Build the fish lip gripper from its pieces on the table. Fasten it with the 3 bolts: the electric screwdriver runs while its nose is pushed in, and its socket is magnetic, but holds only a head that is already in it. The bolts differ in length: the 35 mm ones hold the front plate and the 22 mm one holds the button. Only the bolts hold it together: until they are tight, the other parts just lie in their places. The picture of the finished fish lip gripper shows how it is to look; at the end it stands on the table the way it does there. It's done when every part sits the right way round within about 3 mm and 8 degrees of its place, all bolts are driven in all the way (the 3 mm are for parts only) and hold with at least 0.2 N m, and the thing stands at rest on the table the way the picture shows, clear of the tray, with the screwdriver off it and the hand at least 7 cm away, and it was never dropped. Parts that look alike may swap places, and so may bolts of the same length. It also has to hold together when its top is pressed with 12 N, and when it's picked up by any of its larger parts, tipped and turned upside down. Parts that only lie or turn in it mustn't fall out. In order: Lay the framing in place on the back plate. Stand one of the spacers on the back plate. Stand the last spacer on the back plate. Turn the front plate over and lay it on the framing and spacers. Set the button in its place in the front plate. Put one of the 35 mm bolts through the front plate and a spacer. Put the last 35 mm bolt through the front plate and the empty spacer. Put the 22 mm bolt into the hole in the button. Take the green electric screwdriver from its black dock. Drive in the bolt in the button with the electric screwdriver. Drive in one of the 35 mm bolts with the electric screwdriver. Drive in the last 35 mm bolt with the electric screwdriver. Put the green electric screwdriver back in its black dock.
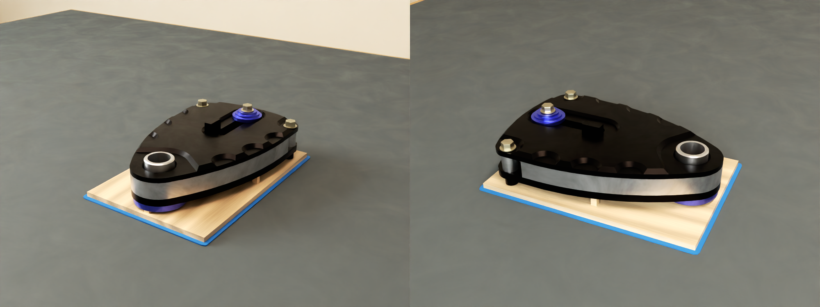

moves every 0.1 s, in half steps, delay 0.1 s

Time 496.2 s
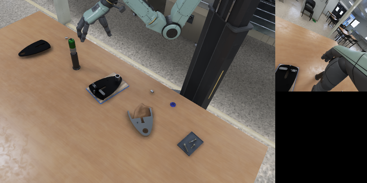C550 R461674480498600504406500466115t519487648i527625649m505626650r484626645e558668500

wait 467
Ri501500500r500494501
Ri502500500m501500500r500468498
Ri503500500m502500500r501431472
Rm503500500r503434442
Rr505466444
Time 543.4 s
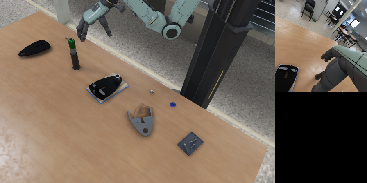C550 R461674480498600504406500466115t519487648i530625649m507626650r482567629e558668500

Rr502492469
hold
Rr500500495
hold
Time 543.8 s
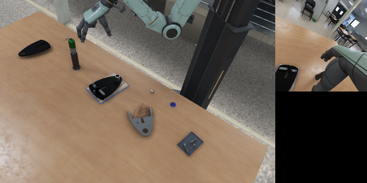C550 R461674480498600504406500466115t519487647i530625649m508626650r487547583e558668500

hold
Rr500500499
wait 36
R500498500
R500486500e500488500
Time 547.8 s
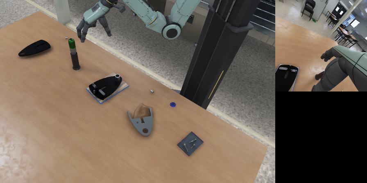C550 R461674480498600504406500466115t519487647i530625649m508626650r487548580e558668500

R500470500e500470500
R500458500e503456500
R500450500e503446500
R500442500e503440500
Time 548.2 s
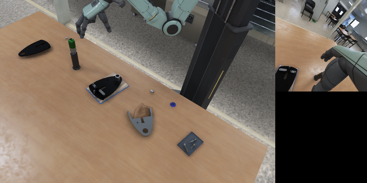C550 R461665480498600504406500466115t519487647i530625649m508626650r487548580e557659500

R500442500e504436501
R500448500e508436500
R500456500e511440500
R500470500e511452500
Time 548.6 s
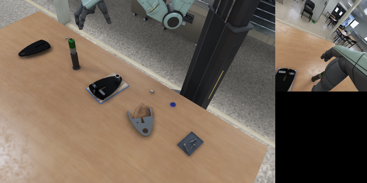C550 R461654480498600504406500466115t519487647i530625649m508626650r487548580e556649500

R500488500e511470500
hold
hold
hold
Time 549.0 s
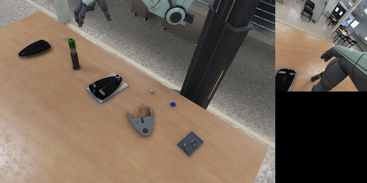C550 R461652480499600504406500466115t519487647i530625649m508626650r487548580e558645500

hold
hold
R501498499 B500500502
R501498493 B500500507
R502500484500496500500 B500500514
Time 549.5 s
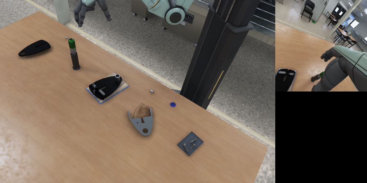C550 R462652480498600504406500466115t519487647i530625649m508626650r487548580e558645499

R504500476500494500500 B500500521
R507500470500494500500 B500500527
R509500472500496500500 B500500533
R510500473500496500500 B500500538
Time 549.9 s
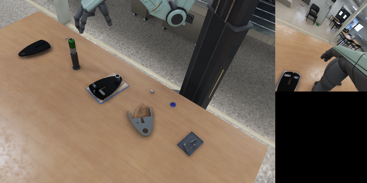C550 R465652464498600504410500456115t519487647i530625649m508626650r487548580e559645494

R510500476500494500500 B500500543
R509500477500494500500 B500500548
R510500476500496500500 B500500553
R510498479500496500500 B500500557
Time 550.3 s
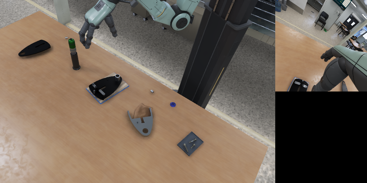C550 R475652440497600504419500441115t519487647i530625649m508626650r487548580e563645485

R510498482500496500500 B500500560
R510500485500496500500 B500500563
R509500489 B500500565
R509500492500498500500 B500500567
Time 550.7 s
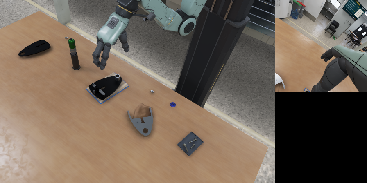C550 R494652412497600503434500425115t519487647i530625649m508626650r487548580e569645476

R507498493 B500500568
R506500494499498499500 B500500568
B500500568
B500500567
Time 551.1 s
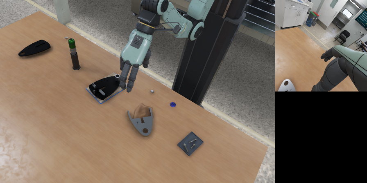C550 R518652389497600502452500412115t519487647i530625649m508626650r487548580e577645468

R499498504 B500500565
R496498504499502501500 B500500563
R493500504 B500500561
R491500506500502500500 B500500557
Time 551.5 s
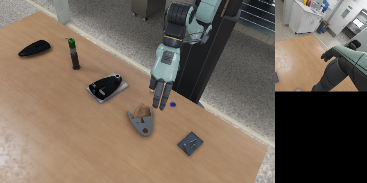C550 R543652374496600501470500405115t519487647i530625649m508626650r487548580e585645463

R489500506 B500500553
R484500507500502500500 B500500549
R482500507500504500500 B500500544
R479500507500506500500 B500500539
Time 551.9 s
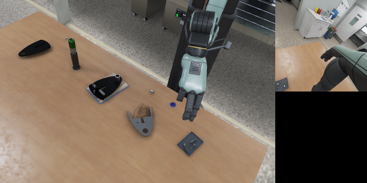C550 R562652366496600501484500401115t519487647i530625649m508626650r487548580e592645460

R479500507 B500500534
R477500508500504500500 B500500528
R473500507500506500500 B500500521
R472500508500506500500 B500500514
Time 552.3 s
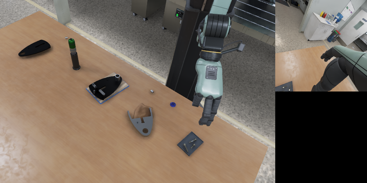C550 R571652363496600500490500400115t519487647i530625649m508626650r487548580e595645459

R472498508500506500500 B500500508
R472498508500506500500 B502500503
R474500505500504500500 B512500500
R482502504500504500500 B526500499
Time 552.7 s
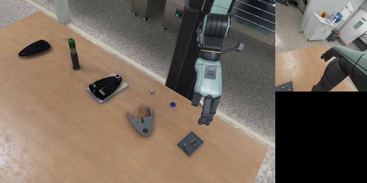C550 R568652364496600500488500401115t519487647i530625649m508626650r487548580e594645457

R489504494 B538500500
B544500500
B543500500
B535500500
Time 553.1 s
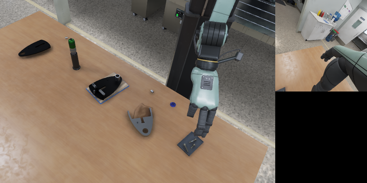C550 R564653347496600500486500401115t519487647i530625649m508626650r487548580e591645440

B521500500
hold
hold
hold
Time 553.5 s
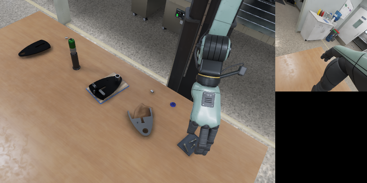C550 R563652339496600501486500401115t519487647i530625649m508626650r487548580e591645434

hold
hold
hold
hold
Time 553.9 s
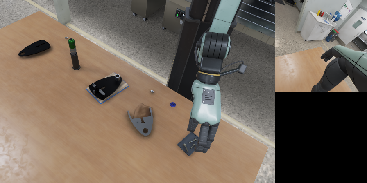C550 R563652340496600500486500401115t519487647i530625649m508626650r487548580e591645435

hold
hold
hold
hold
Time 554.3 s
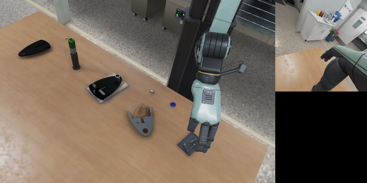C550 R563652340496600500486500401115t519487647i530625649m508626650r487548580e591645435

hold
hold
hold
hold
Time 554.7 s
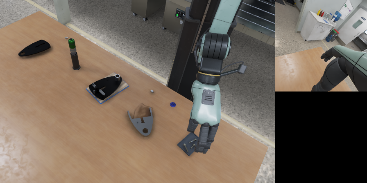C550 R563652340496600500486500401115t519487647i530625649m508626650r487548580e591645434

hold
hold
hold
hold
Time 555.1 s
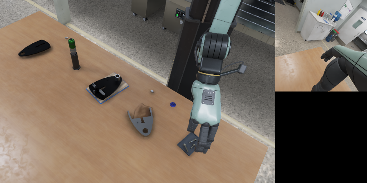C550 R563652340496600500486500401115t519487647i530625649m508626650r487548580e591645434

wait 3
R499502501500502500500
R497506506500508500500
R494512511500516500500
R490520515500522500500
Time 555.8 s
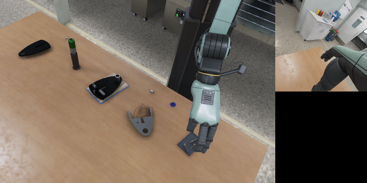C550 R563653341496600500482500402115t519487647i530625649m508626650r487548580e592646436

R487526521500530500500
R484530524500534500500
R483532525500536500500
R484534527501538501500
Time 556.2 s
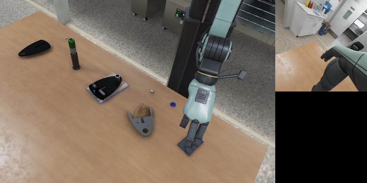C550 R559659346497600501460500409115t519487647i531625649m508626650r487548580e595648444

R484534527501538501500
R483532525499536501500
R483532525500536500500
R484532524501534501500
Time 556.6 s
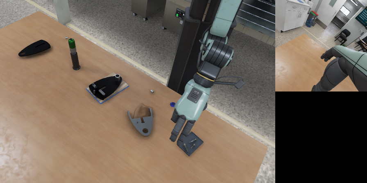C550 R555666352497600502435500424115t519487647i531625649m508626650r487548580e598649450

R484532524501534501500
R484534524500536500500
R484536524500536500500
R483536525501536501500
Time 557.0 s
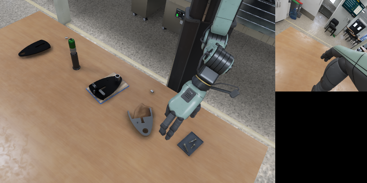C550 R552674358498600503417500445115t519487647i531625649m508626650r487548580e600650454

R484534527501536501500
R484536527501536501500
R483536525501538501500
R483538525500538500500
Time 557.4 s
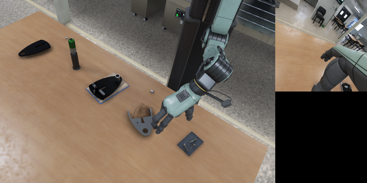C550 R548682364498600505404500470115t519487647i531625649m508626650r487548580e601650455

R483538525500536500500
R484538527501536501500
R484536527501538501500
R483538525500538500500
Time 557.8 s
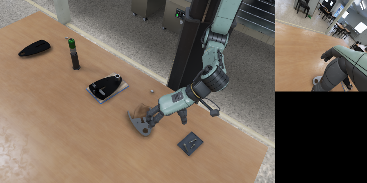C550 R545690371499600505400499499115t519487647i531625649m508626650r487548580e601650455

R483540525501536499500
R483538525501536499500
R483538525501536501500
R484540524501536501500
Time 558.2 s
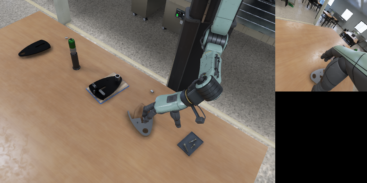C550 R541699377501600505404500528115t519487647i531625649m508626650r487548580e600650452

R483540525500538500500
R483538525500538500500
R483538525500536500500
R483540525500536500500
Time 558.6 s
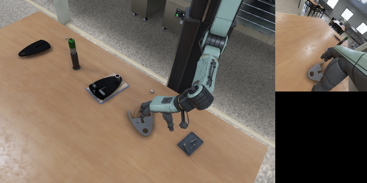C550 R538708383502600505416499554115t519487647i531625649m508626650r487548580e597649448

R486538525501536501500
R484536524503534500500
R484540524501534499500
R484540524500536500500
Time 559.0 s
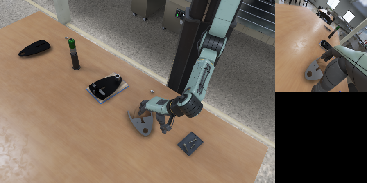C550 R535716388503600505434499575115t519487647i531625649m508626650r487548580e594648443

R483542525500536500500
R481542524500536500500
R483544525500536500500
R484542524500534500500
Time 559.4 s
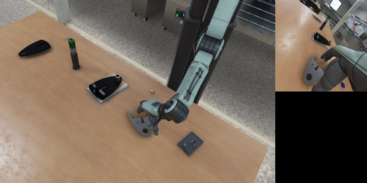C550 R531726394504600503457499590115t519487647i531625649m508626650r487548580e589646438

R487540518500528500500
R491538514500522500500
R494530508500514500500
R499518504
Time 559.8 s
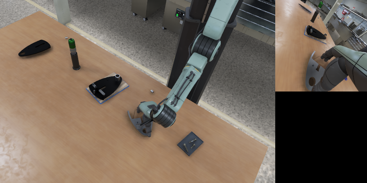C550 R529735398505600503476499597115t519487647i531625649m508626650r487548580e583644433

R499508501
hold
R500500500
hold
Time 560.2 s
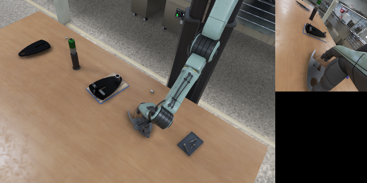C550 R529737398505600503477499597115t519487647i531625649m508626650r487548580e583643433

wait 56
R500502500
R501504499
R501510499
R501518496
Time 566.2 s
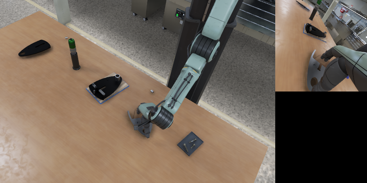C550 R529738398505600503477499597115t519487647i531625649m508626650r487548580e583643432

R501524496
R501524496
R501522499
R501514499
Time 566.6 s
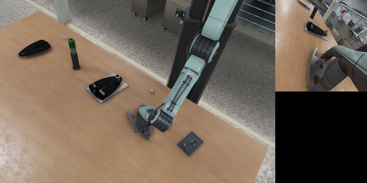C550 R529743397505600503477498597115t519487647i531625649m508626650r487548580e581641428

R501508499
hold
hold
R501500501501500501500i500499500
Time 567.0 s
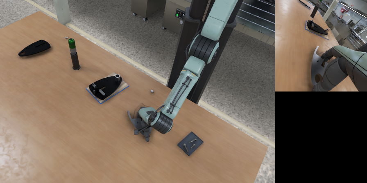C550 R530744397505600503477499597115t519487647i531625649m508626650r487548580e580641427

Rt500504501i500494501m500496500
R500500500t500505501i500493501m500495500
Rt500504501i500494500m500495500
Rt500505500i500501500m500495500
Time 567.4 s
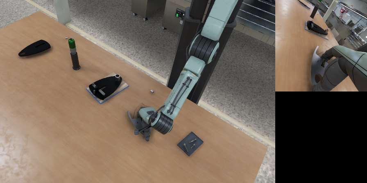C550 R530744397504600503477498597110t520491649i530619650m508621650r487548580e580641427

Rt500505500i500501500m500495500
Rt500504500m500495500
Rt500505500m500501500
Rt500501500m500499500
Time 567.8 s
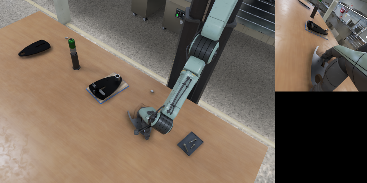C550 R530744397504600503477498597104t520496649i530620650m508618650r487548580e580641427

Rt500513501i500493501m500492500r500500498
Rt500525501i500486502m500485500r500500496
Rt501534500i499483502m500482499
Rr500500496
